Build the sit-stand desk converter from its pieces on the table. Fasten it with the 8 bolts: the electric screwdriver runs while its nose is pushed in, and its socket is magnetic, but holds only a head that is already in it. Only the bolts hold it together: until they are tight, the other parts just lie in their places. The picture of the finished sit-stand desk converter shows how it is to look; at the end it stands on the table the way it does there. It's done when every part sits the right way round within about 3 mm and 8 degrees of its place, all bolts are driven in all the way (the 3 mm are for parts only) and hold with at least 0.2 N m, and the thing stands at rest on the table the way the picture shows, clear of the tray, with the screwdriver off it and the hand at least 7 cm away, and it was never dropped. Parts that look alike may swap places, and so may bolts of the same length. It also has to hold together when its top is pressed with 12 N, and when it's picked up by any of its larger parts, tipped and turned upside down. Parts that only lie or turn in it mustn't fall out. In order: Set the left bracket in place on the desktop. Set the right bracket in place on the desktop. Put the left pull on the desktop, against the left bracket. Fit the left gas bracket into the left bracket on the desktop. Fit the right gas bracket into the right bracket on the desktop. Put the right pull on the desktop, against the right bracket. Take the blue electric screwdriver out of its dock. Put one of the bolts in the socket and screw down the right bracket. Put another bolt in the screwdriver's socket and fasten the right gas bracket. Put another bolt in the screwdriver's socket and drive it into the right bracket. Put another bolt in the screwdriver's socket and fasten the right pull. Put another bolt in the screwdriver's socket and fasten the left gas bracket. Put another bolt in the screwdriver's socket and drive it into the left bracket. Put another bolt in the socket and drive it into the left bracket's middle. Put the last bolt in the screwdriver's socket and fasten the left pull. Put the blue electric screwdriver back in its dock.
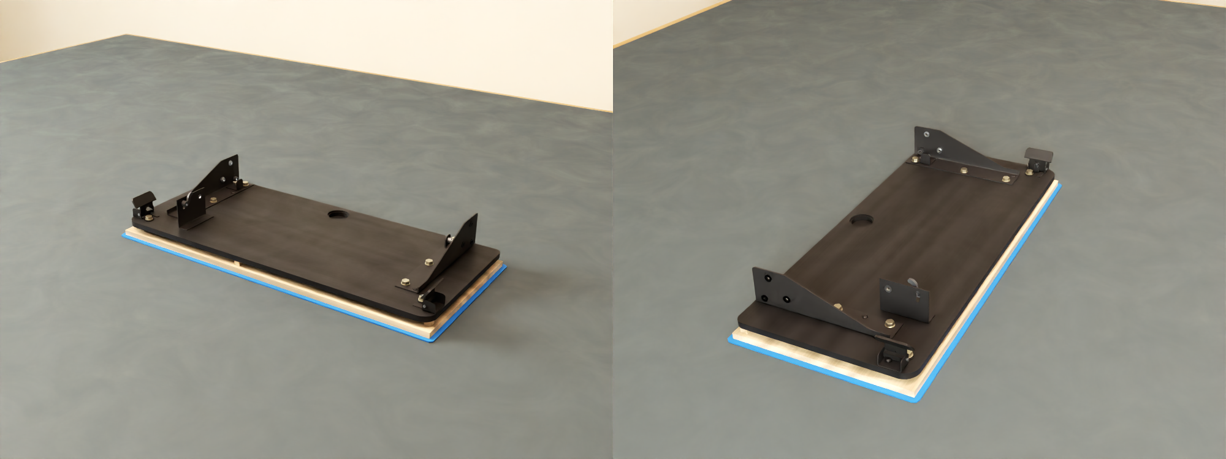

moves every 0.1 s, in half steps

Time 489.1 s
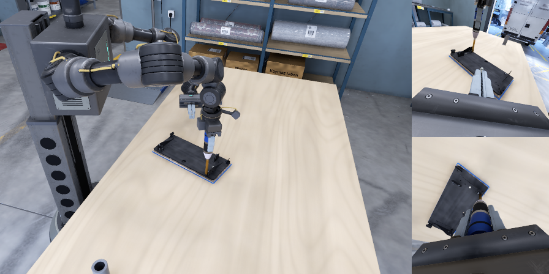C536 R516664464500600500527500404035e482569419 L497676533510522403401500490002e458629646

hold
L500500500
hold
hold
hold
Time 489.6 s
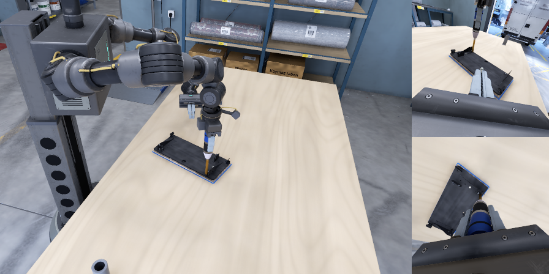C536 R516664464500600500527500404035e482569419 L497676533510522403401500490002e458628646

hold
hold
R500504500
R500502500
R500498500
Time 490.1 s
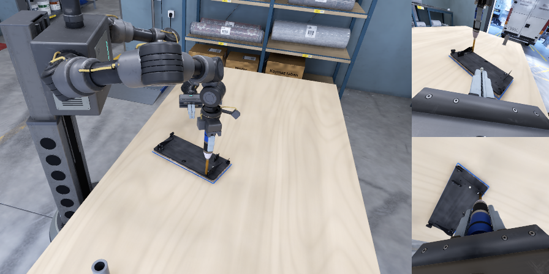C536 R516664464500600500527500404035e482569419 L497676533510522403401500490002e458628646

R500494500
R500492500
R500490500
R500488500
hold
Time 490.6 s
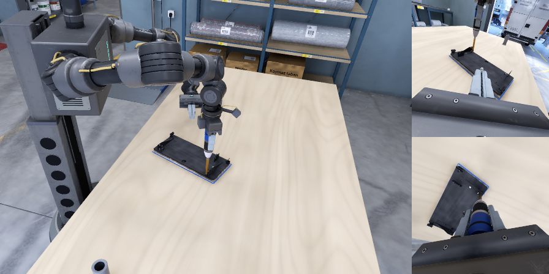C536 R516662464500600500527500404035e481568419 L498676533510522403401500490002e458628646

hold
hold
hold
hold
hold
hold
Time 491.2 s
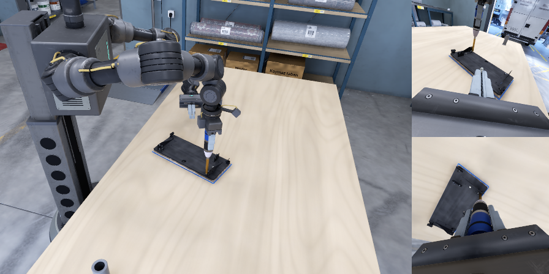C536 R516662464500600500527500404035e481568419 L497676533510522403401500490002e458628646

hold
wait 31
R497494500
R497490500
R500480500
R500470500
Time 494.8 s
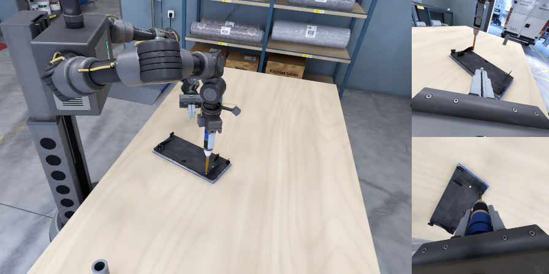C536 R516661464500600500527500404035e481567419 L497676533510522403401500490002e458628646

R497460508500504500500
R493456520500510500500
R489454536500520500500
R485454556500530500500
R481458575500542500500e505474551
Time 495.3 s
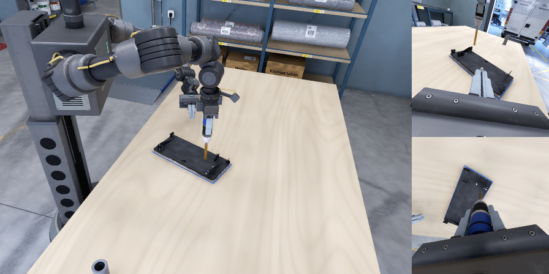C536 R513649473500600500510500401035e480561423 L497676532510522403401500490002e458628646

R480464589500550500500
R476466599500554500500
R475466600500556500500
R473468599500558500500e506470581
R472468601500558500500e497464586
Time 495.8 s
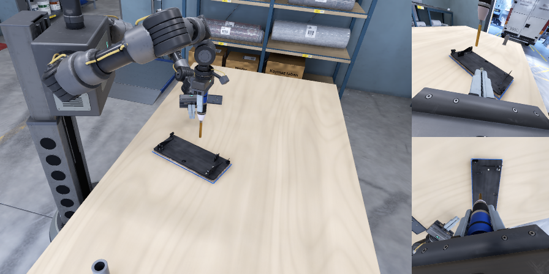C536 R508642495500600500467500406035e483556441 L498676533510522403401500490002e458629646

R473468603500558500500
R471468602500558500500
R474466602502558501500e490476586
R474468597501556498500e480470586
R475474590501550498500
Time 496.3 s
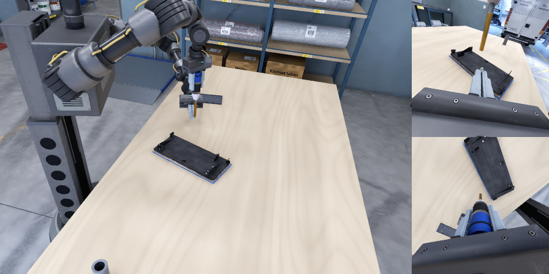C536 R500633523500600500422500438035e480549463 L498676533510522403401500490002e458629646

R475484576500544500500
R484496557502534501500
R490504537502522501500
R496506519500512500500
R497506508
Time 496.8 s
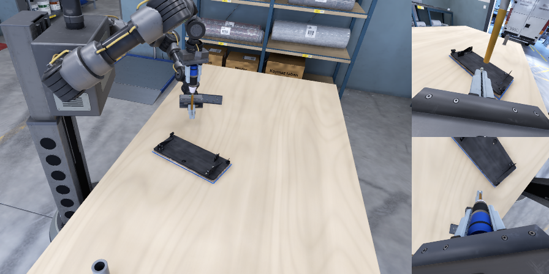C536 R497633535500600500410500457035e479551476 L498676533510522403401500490002e458629646

R499504502
R498502499
hold
hold
hold
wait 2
